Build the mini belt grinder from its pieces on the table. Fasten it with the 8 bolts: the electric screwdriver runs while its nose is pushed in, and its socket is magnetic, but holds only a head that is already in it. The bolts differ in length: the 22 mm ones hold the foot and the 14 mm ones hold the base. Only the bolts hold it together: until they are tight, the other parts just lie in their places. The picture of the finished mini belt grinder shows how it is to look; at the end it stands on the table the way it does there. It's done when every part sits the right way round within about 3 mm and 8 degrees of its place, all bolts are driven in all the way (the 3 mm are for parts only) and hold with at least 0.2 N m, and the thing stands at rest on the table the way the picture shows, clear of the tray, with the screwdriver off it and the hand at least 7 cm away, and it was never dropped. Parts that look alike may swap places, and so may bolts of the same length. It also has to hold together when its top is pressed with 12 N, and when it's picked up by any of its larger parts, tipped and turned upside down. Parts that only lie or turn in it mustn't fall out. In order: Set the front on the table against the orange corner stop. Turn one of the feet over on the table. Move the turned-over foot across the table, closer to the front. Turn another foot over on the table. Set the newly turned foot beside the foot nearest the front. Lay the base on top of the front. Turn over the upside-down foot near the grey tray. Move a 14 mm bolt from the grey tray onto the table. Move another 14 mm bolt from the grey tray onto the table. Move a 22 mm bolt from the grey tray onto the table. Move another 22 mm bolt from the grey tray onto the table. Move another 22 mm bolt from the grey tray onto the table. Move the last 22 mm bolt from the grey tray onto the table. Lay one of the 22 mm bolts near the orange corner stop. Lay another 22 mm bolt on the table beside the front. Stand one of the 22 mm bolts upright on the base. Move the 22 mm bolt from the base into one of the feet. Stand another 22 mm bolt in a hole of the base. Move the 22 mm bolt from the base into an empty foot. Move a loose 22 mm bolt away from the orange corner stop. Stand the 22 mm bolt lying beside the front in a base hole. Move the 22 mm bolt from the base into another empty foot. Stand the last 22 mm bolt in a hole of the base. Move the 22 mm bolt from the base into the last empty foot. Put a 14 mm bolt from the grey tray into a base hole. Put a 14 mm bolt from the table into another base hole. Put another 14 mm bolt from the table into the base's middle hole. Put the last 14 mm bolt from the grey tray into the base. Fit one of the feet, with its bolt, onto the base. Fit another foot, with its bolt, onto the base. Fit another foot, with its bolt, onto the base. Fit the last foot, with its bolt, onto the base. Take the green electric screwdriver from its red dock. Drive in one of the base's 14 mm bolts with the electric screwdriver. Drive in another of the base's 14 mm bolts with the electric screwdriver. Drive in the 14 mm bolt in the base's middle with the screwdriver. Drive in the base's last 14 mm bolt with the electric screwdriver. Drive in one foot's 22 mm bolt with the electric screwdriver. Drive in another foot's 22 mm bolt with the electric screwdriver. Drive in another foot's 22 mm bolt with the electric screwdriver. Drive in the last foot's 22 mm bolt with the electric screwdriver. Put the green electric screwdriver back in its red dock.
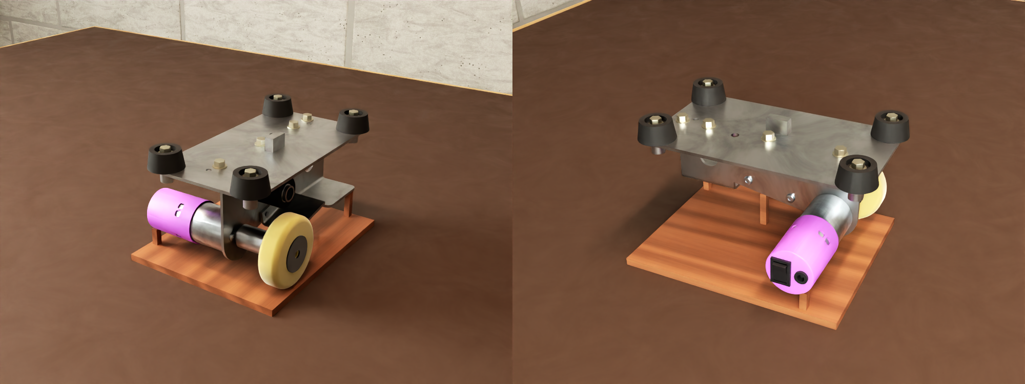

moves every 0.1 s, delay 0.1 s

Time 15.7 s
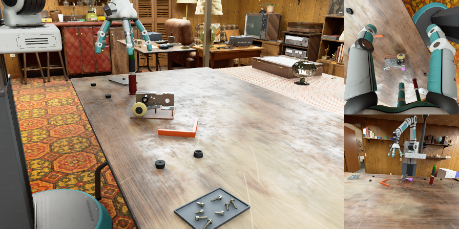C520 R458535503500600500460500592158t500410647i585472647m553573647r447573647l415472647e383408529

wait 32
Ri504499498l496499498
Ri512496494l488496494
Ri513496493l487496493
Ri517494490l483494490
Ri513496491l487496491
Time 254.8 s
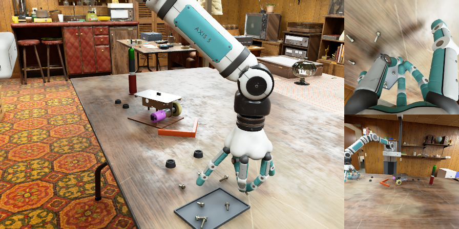C520 R543602404500600500528500404005t500490645i593470643m507509646r493509645l402468641e461479416

R515505521500509499500l503501502
R507509511500504499500l502501501
R501511503l499500499
R499508501l500500499
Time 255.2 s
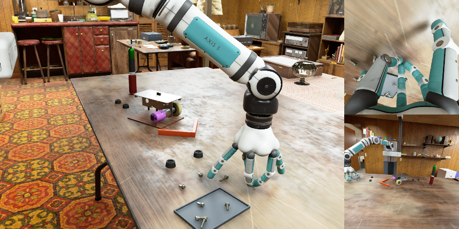C520 R550605413500600500515500401005t500490645i593470643m507509645r494508646l403469642e463489421

R499504501l502500501
Rl503501502
Rt500501499m498499499r502500499l501500500
Rt500500499m501500500r500501500l498500499
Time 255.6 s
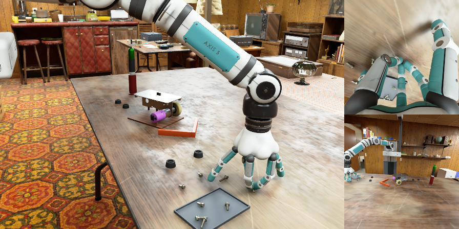C520 R550607414500600500515500401005t500490645i593470643m507509645r494508646l404469642e463491421

Rt500499500
Rm501501500r499501500
Rt500499500m501501500r499501500
Rt500498500m501502500r499502500
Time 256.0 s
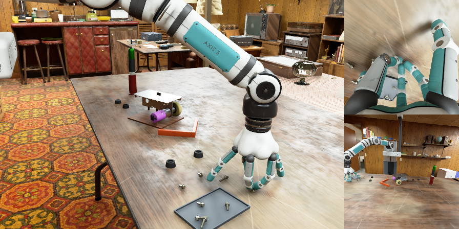C520 R550607414500600500515500401007t500489645i593470643m507510645r493509646l402469641e463491421

Rt500494500i501500499m503505500r497505500l499500499
Rt500494501i510497494m503505501r496507501l493497495
Rt500495501i512496492r496507501l489496492
Rt500497501i512496492r498503501l489496491
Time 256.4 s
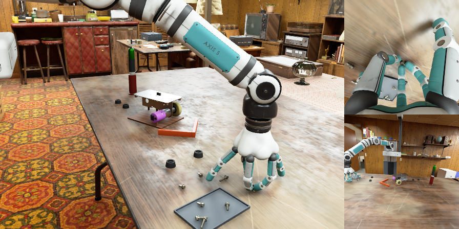C520 R550607414500600500515500401016t500484645i595469642m510513645r491512645l401468640e463491421

Ri510497493l492497493
Ri507498494
Ri505498495l497499497
hold
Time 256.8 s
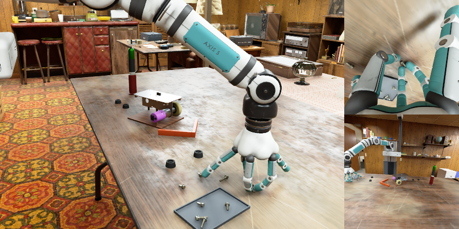C520 R550607414500600500515500401021t500481646i610464632m511515646r489516646l389464630e463491421

Ri504499496
Ri504499496l499500499
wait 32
R499495500
R498489499
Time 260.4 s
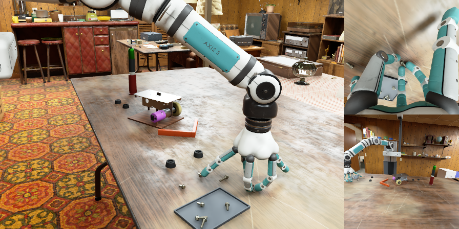C520 R550607414500600500515500401021t500481646i609465633m511515646r489516646l387464629e463491421

R494487494500491500500t500504500m498497500r502497500
R489490488500478500500r503496500
R483493482500467500500t500505500m497497500
R479495478500459500500t500505500m497496500r503496500
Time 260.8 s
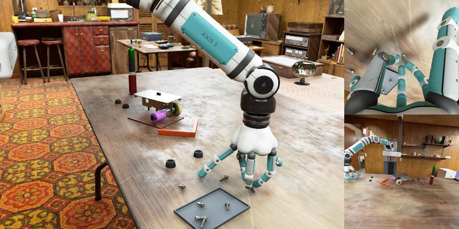C520 R547603410500600500536500407016t500485646i609465633m509513646r490513647l387464629e462485419

R477497477500455500500t500505500r503496500
R477498477500454500500t500505500m497496500r503496500
R479498477500454500500t500505500m497496500r503496500
R480498475500454500500t500505500m497496500r504495500
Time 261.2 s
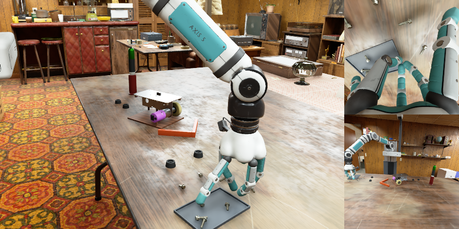C520 R538602400500600501586500449006t500491647i609465633m507509647r493509647l387464629e460476414

R480498475500454500500t500505500m495495502r505494502
R479497475499455500500t500501499m495495501r505495501
R478497475499455500500t500506497i503499497m494494495r506494494l501500501
R477497476500454500500t500509495i499500500m492491493r508491493l503501503
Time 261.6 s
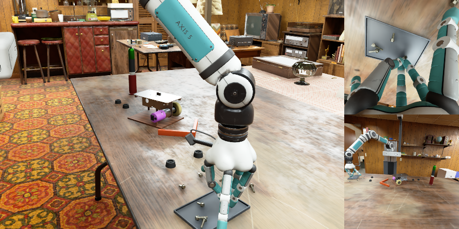C520 R531601390500600501600500506001t500494647i609465633m507507651r493507651l387464629e457470408

R477497476500454501500t500511494i496501503m491492492r509491492l506502505
R478497477499454500500i495501504m491492494l506502505
R479497477499454500500t500509495i497501502l506502505
R478496477500454500500i498501501l506502505
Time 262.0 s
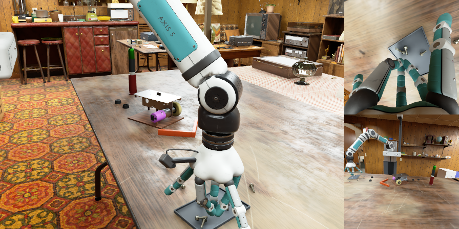C520 R521601378500600500568500574000t500496646i602467639m506506649r494506650l393465634e454465402

R480497479500458500500l506502504
R482498482500465500500i501500499l506502504
R487504488499476500500i503499498l506502504
R493511495499488500500l506502504
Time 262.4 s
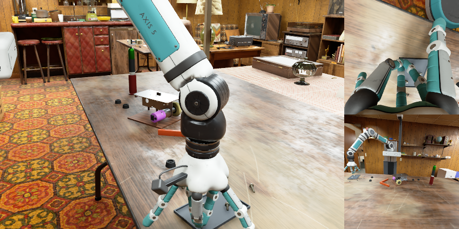C520 R514600370500600501522499598000t500497646i596469643m506506649r494506650l399467638e451462397

R498512499l506502504
R500509500i503499498l507502504
R500504500l507502503
R499501500500500500500
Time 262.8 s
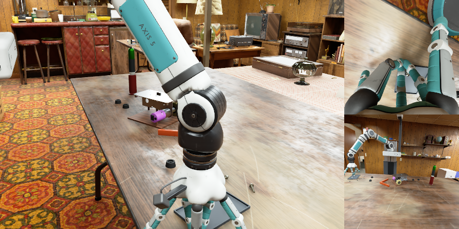C520 R513605369500600500511500599000t500497646i598468641m506506649r494506650l407470643e451465395

hold
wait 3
R498500501
R498502501
R498504501
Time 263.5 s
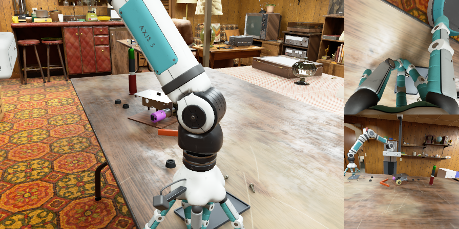C520 R513605369500600500511500599000t500497646i599468641m506506649r494506650l411471645e451465395

R499498500
Rr508491494
hold
hold
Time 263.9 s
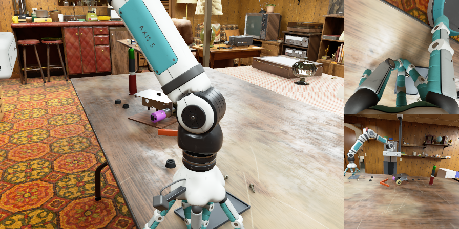C520 R513605369500600500511500599000t500496646i599468641m506506649r494506650l411471645e451465395

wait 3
R499498501
R499497501
R499495501
R499495501
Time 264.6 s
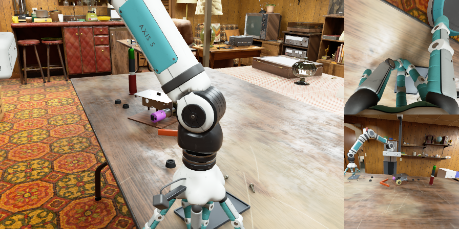C520 R513605369500600500511500599000t500497646i599468641m506506649r494506650l411471645e451465395

R499496501
hold
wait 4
R499499502
R499499505
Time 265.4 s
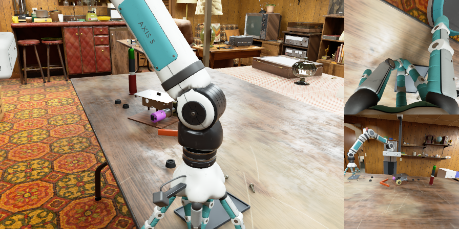C520 R513604369500600500511500599000t500497646i599468641m506506649r494506650l411471645e451464396

R499498507
R499497507
R500498506
R501499506
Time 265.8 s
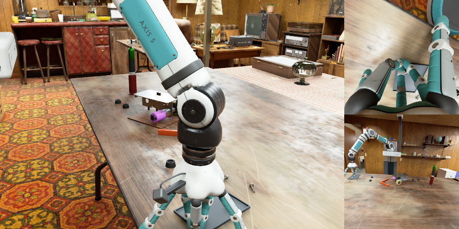C520 R513604371500600500511500599000t500497646i599468641m506506649r494506650l411471645e451463397

R500499506
R500499507
R499499507
R499499507
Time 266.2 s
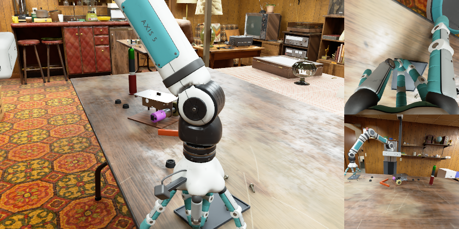C520 R513604374500600500511500599000t500497646i599468641m506506649r494506650l411471645e452463398

R499499507
R500499507
R500499507
R499498507
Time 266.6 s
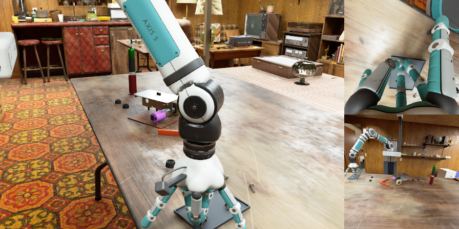C520 R513604377500600500511500599000t500497646i599468641m506506649r494506650l411471645e452463400

R499499507
R500499507
R500499507
R500499506
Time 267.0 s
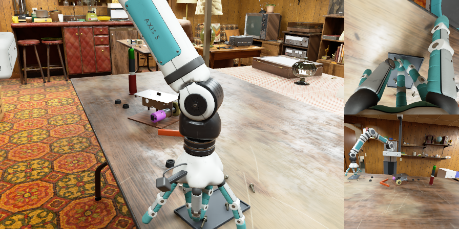C520 R513604379500600500511500599000t500497646i599468641m506506649r494506650l411471645e452462401

R500499506
R500499507
R500499507
R500499506
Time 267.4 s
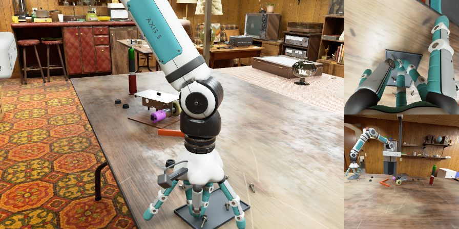C520 R514604382500600500511500599000t500497646i599468641m506506649r494506650l411471645e453462403

hold
hold
hold
hold
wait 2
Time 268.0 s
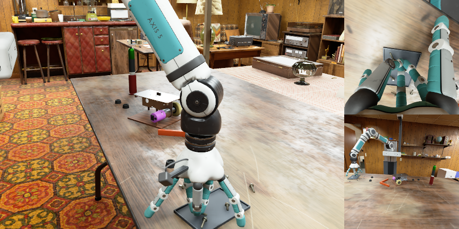C520 R514604383500600500511500599000t500497646i599468641m506506649r494506650l411471645e453462403

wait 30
R499496500t500507496i502499499m492492494r508492494l498499500
R498490499t500499498i504499497m497498496r504498496l491497496
R499488498500505500500t500490500i510497492m502505497r498505497l483495490
R500490498500515500500t500486501m506511500r496508497l483495489
R500493497500526500500t500489502i507497494m503507499l486496490
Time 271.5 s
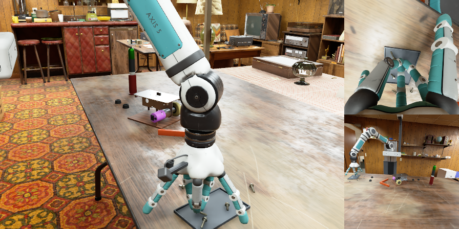C520 R514601383500600500514500599000t500494645i603467638m507507648r493506649l403468641e452460403

R500496497500536499500i506498494l491497492
R501497497500541499500t500499500l495498495
R500497497500543500500
R500497496500543500500l496499496
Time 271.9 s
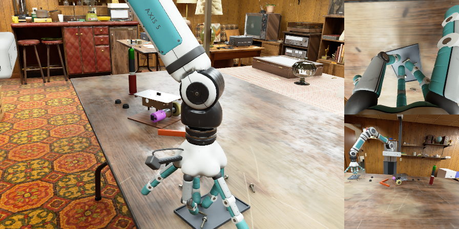C520 R515599382500600500559500581017t500483647i611464631m510513647r490513647l390464632e452459403

R500497496500543500500l496499496
R501497497500543500500
R501498497500543500500
R501498497500543500500
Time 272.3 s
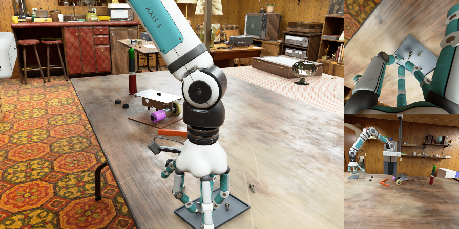C520 R515598380500600500596500529018t500483647i612464629m510513647r490514647l390465632e451459402

R500498497500543499500
R500498497500541499500
R500498497500536500500
R501498498500529500500
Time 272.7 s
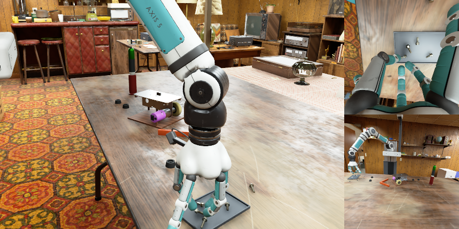C520 R516598379500600500594500467018t500483647i612464629m510513647r490514647l390465632e451459401

R500498499500520500500
R499499500500512500500
hold
hold
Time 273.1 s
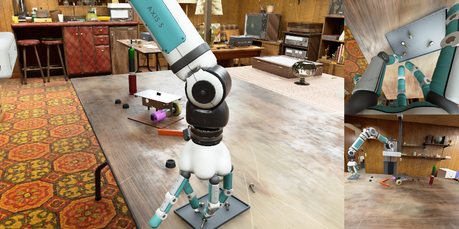C520 R516598378500600500579500439018t500483647i612464629m510513647r490514647l390465632e451460401

hold
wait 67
R499499501
R498501505500499500500
R497504511500497500500
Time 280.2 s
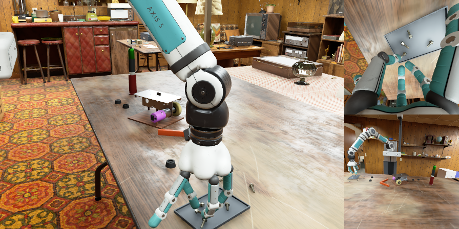C520 R516598378500600500579500438018t500483647i612464629m510513647r490514647l390465632e451460401

R495508518500495500500
R494510521500494499500
R495511515500496499500
R497511508500498500500
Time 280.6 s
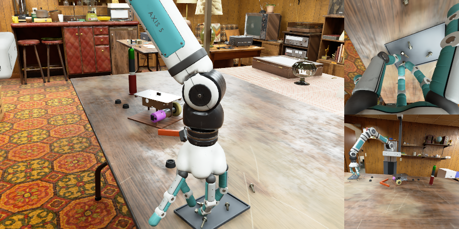C520 R515601385500600500582500443018t500483647i612464629m510513647r490514647l390465632e453460404

R499509503
R500505502
R498503501
Rm502502501
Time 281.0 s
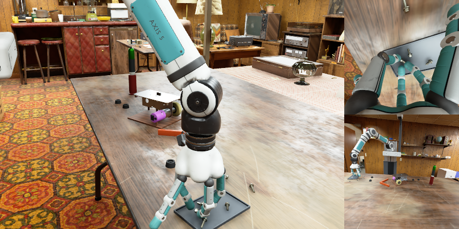C520 R515605387500600500584499445017t500483647i612464629m508512646r490514647l390465632e454462405

hold
Rm503503502
Rm504503503
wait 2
R498501500m505504503
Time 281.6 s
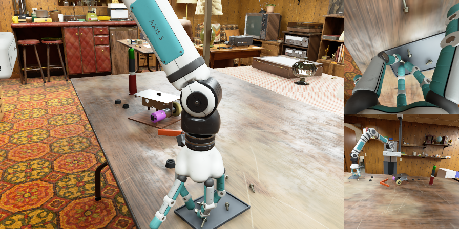C520 R515605387501600500584499445017t500483647i612464629m508512645r490514647l390465632e454462405

R498500500
Rt500503500m501500502r502498500l497499497
Rt500505500m498497501r503496500
Rt500505500m496495499r503496500
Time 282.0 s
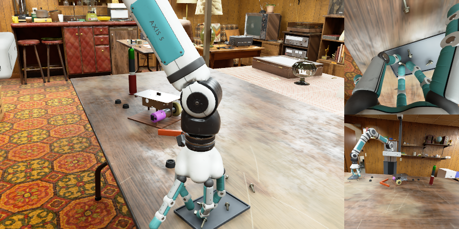C520 R514605387500600500584500445017t500485647i612464629m511514648r490513647l390465632e454462405

R498498500t500505500m495494499r504495500
Rt500505500m496495500r504495500
Rt500505500m496496500r503497500
Rt500500499m495494501r501499498
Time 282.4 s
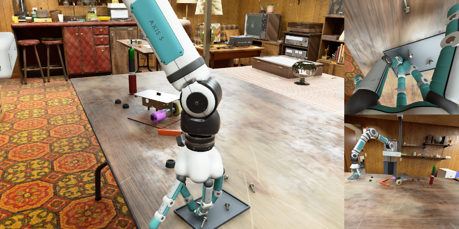C520 R514605387500600500583500445006t500490648i612464629m507508648r493509648l390465632e454462405

Rt500504498m496496500r503496497
Rt500507496i498500502m497496496r505493496l499499499
Rt500508496i496501504r506493496l502501502
Ri494502505l504501504
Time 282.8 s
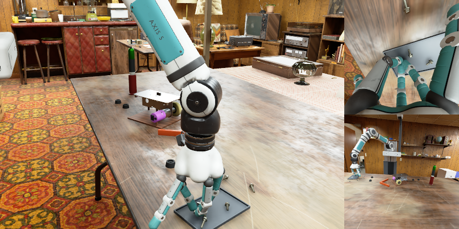C520 R514605387500600500583500445001t500492647i612464630m505505648r493508648l391465632e454462405

Rt500504498i494502505m497498497l505502504
Ri494502505m496499498l505501504
Ri494502505l505501504
Ri494502504
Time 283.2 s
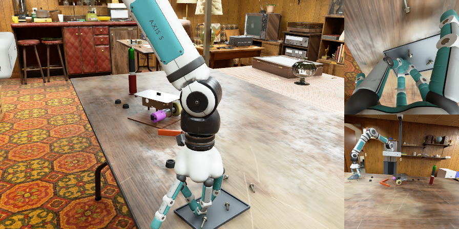C520 R514605387500600500583500445000t500495645i605466636m505503646r494507647l396466637e454462405

Ri494502504m495500498l502501501
Ri494502504
Ri494502504r506494496
Ri495502503m495500499
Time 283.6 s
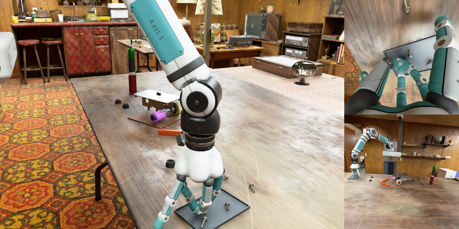C520 R514605387500600500583500445000t500495645i598468641m505504645r494507647l402468641e454462405

Rt500502499
hold
hold
Rm494501498
Rr507494495
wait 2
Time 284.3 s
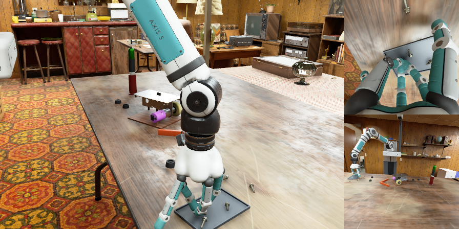C520 R514605387500600500583500445000t500495645i594470643m505504646r494507647l403469642e454462405

hold
hold
hold
hold
Rr508494495
hold
Rt500503498m496498498r505495496
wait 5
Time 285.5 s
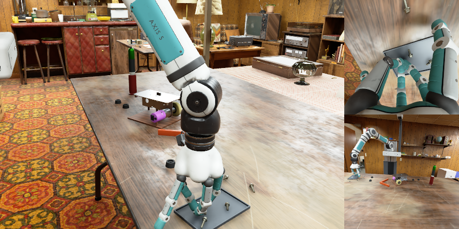C520 R514605387500600500583500445000t500494645i594470643m506503646r494507647l403469642e454462405

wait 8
Rt500502499m497499499r503497498l497499498
Rt500501500m499500500r501499500l499500499
Rt500499500m500501500r500501500l499500500
Rm501501500r499501500
Rt500498500
